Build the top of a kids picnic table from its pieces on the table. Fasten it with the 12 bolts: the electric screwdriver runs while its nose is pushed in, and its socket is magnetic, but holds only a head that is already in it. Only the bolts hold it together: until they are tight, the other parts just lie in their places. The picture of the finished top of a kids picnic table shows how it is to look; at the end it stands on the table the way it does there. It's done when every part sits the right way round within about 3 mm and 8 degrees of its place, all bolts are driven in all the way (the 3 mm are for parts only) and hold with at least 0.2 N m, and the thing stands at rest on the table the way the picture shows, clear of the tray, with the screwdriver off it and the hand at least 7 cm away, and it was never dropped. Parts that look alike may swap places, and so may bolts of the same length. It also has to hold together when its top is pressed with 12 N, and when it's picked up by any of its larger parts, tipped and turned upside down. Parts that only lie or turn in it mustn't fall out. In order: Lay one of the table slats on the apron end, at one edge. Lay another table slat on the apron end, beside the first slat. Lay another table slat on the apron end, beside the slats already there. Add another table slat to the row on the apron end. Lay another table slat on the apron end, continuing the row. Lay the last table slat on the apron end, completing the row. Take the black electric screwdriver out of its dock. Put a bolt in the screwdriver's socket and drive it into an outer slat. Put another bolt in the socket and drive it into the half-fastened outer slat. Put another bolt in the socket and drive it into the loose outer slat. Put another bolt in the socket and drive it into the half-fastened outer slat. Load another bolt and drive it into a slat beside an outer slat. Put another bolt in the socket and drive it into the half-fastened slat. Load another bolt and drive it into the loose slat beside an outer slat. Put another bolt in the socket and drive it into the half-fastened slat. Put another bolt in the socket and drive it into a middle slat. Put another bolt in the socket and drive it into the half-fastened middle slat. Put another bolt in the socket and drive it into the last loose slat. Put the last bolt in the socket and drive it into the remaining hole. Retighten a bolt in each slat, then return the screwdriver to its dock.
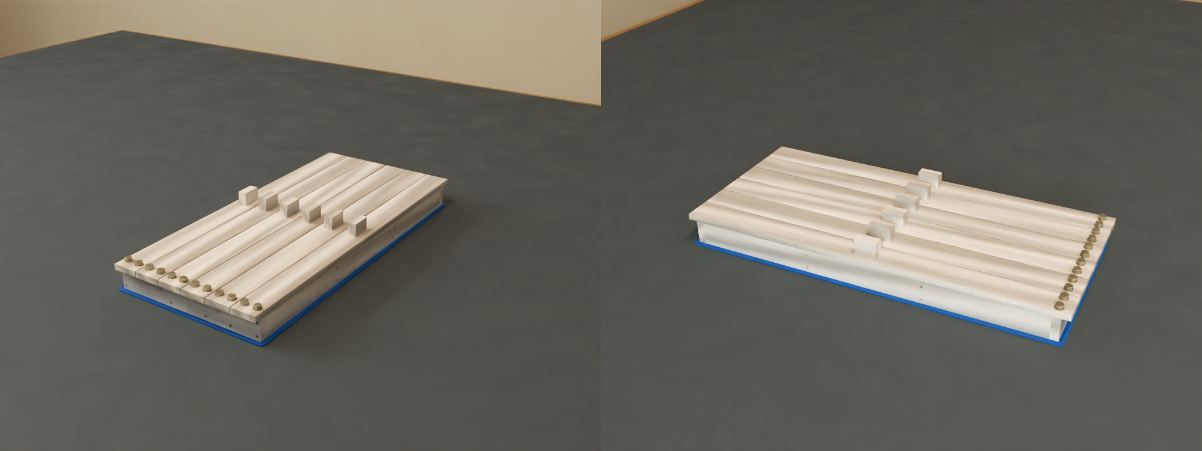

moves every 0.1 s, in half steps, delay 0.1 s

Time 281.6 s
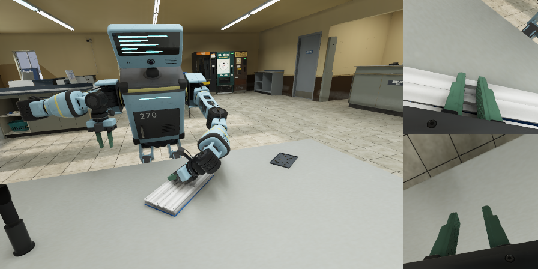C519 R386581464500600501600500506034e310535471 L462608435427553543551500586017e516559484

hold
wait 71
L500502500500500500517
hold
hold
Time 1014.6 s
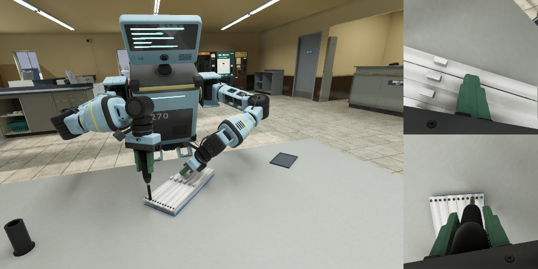C519 R448580400496599490407501537034e377542427 L473608443434569529542502591000e564544474

hold
R500504500
R500498500e497490499
R498492501
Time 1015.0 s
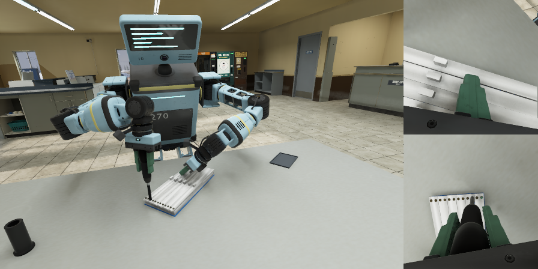C519 R448580400496599490407500537034e377542426 L473608443434569529542502591000e564544474

R497488502e493480499
R491486505e490476499 L498502501
R486488508e484478500 L496496505
R486498508502500499500 L487492510
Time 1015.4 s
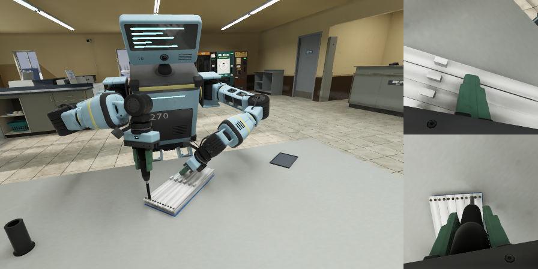C519 R446578401496599490407500537034e376538426 L472608443434569529542502591000e564544474

R492502502502500499500e489486501 L477494513
R498504501 L476500514
L484506509
R500500500 L493508504
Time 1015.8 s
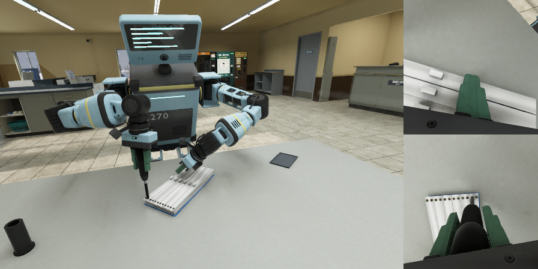C519 R445579401497600491407500537034e373535427 L468607446434569529542502591000e563543473

L498508501
hold
hold
hold
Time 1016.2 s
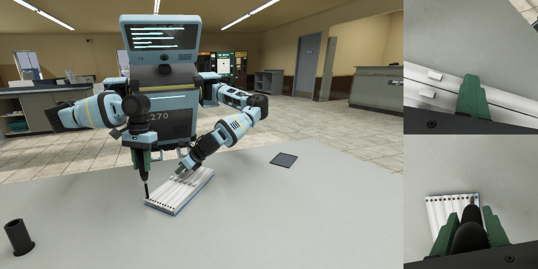C519 R445579401497600491407500537034e373536427 L467608446434569529542502591000e562544473

hold
hold
hold
hold
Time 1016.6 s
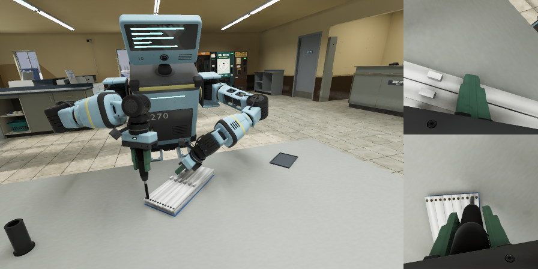C519 R445579401497600491407500537034e373536427 L467608446434569529542502591000e562544473

hold
hold
hold
hold
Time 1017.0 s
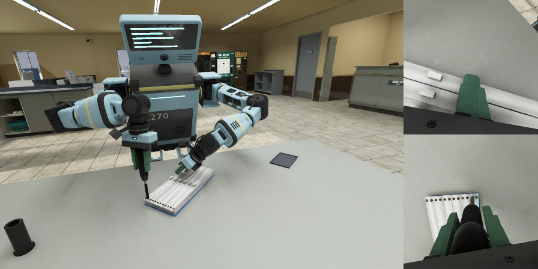C519 R445579401497600491407500537034e373536427 L467608446434569529542502591000e562544473

hold
hold
hold
hold
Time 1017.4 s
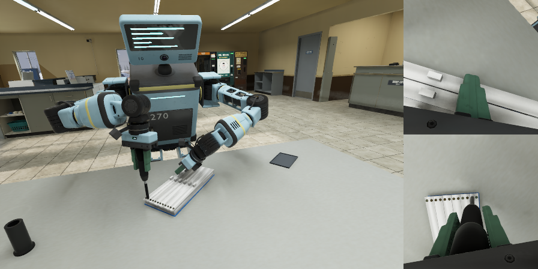C519 R445579401497600491407500537034e373536427 L467608446434569529542502591000e562544473

hold
R500502500
R500508500
R500510500
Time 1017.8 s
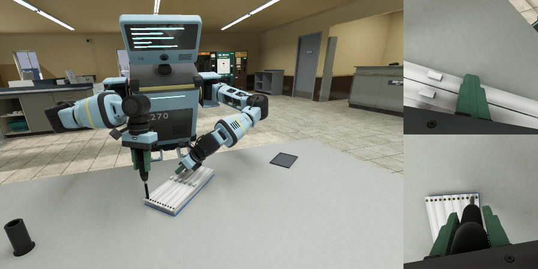C519 R445579401497600491407500537034e373536427 L467608446434569529542502591000e562544473

R500512500
hold
hold
hold
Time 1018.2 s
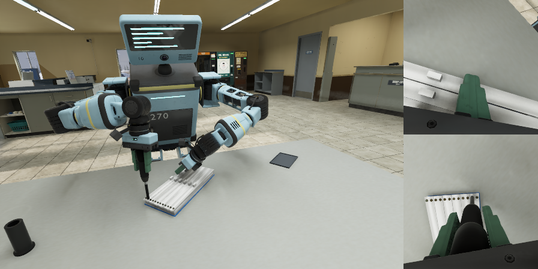C519 R445580401497600491407501537034e373536427 L468608446434569529542502591000e562544473

R499506498
R499508498
hold
hold
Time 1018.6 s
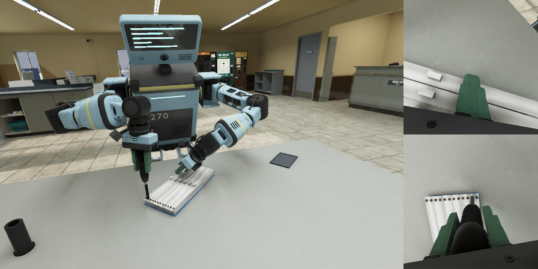C519 R445580401497600491407500537034e373536427 L468608446434569529542502591000e562544473

R498508501
hold
R499508498
R499508498
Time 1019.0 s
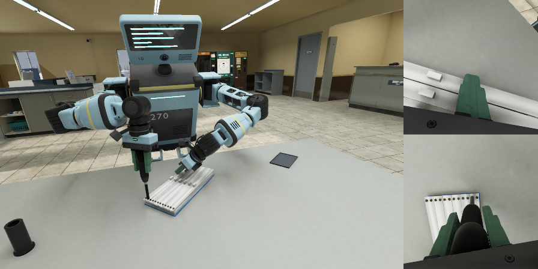C519 R445580401497600491407501537034e373536427 L468608446434569529542502591000e562544473

hold
hold
R497510499
hold
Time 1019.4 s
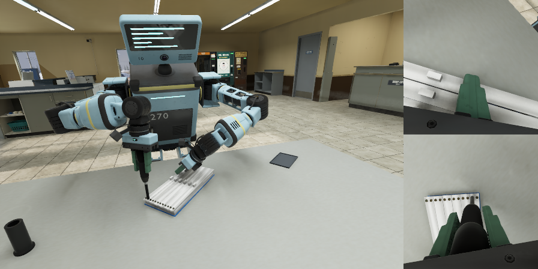C519 R445580401497600491407500537034e373536427 L468608446434569529542502591000e562544473

hold
hold
hold
Re506538503
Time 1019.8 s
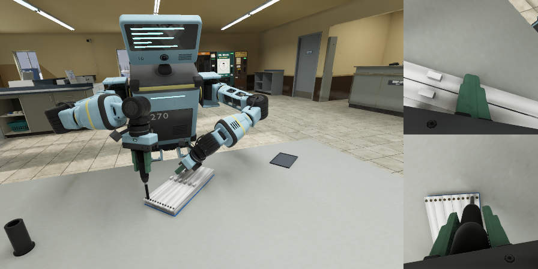C519 R445580401497600491407501537034e373537427 L468608446434569529542502591000e562544473

hold
hold
hold
hold
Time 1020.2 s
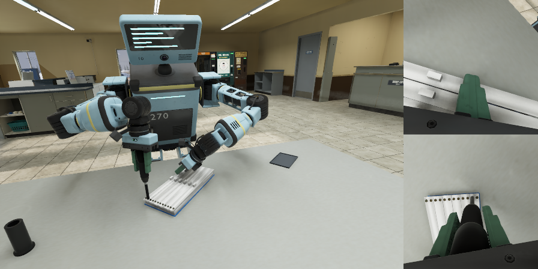C519 R445580401497600491407501537034e374541427 L468608446434569529542502591000e562544473

hold
hold
R499506498
R500500500
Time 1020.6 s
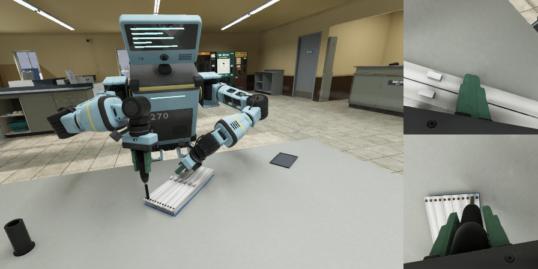C519 R445580401497600491407501537034e374541427 L468608446434569529542502591000e562544473

R500494500e499484498
R502490499
R506486494e505476497 L503502501
R516486488 L504498500
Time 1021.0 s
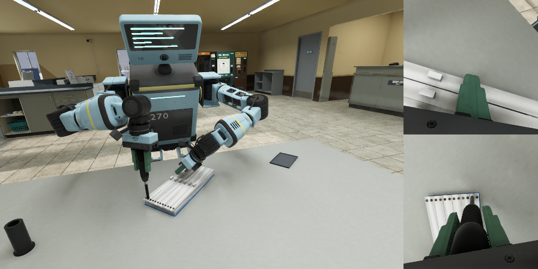C519 R445579401496600492407500537034e374539427 L467608446434569529542502591000e562544473

R526492485 L510494497
R529500486 L521494488
R526498485 L530496481
R524498486498500501500 L532498480
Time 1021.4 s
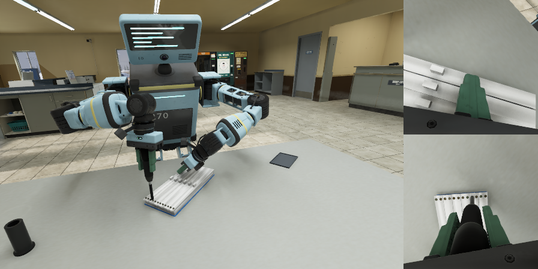C519 R451578398496600491407500537034e379536426 L471607444434569529542502591000e563543474

R526498485 L531500482
R528498484 L531500482
R526498485 L533500481
R524500486 L532500480
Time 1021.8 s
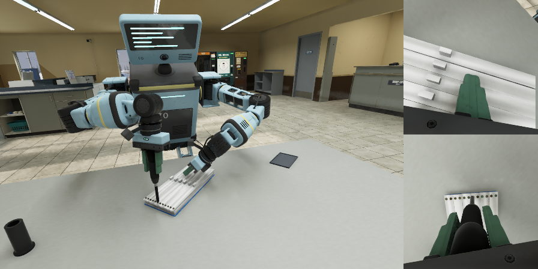C519 R456578394496599491407500537034e386536425 L478607440434569529542502591000e565543475

R521502488 L525500484
R512504493 L515504489
R503504498 L507508496
L502508499
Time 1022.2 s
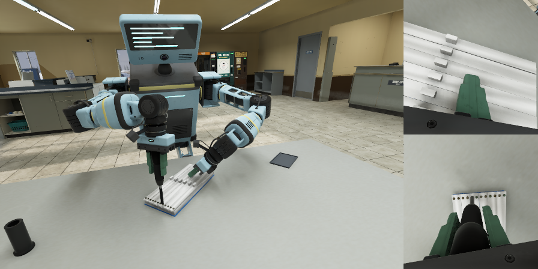C519 R460579392496599491407500537034e391535425 L483608437434569529542502591000e566544476

L500506500
R500500500500500500500
hold
hold
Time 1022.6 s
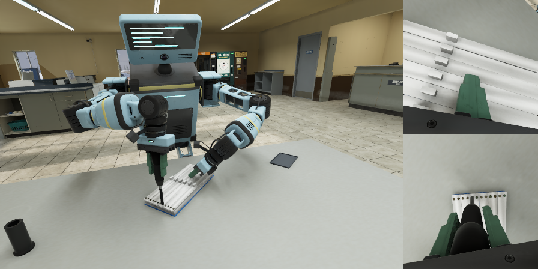C519 R460579392496599490407500537034e391535425 L483608437434569529542502591000e566544476

hold
R500498500
hold
hold
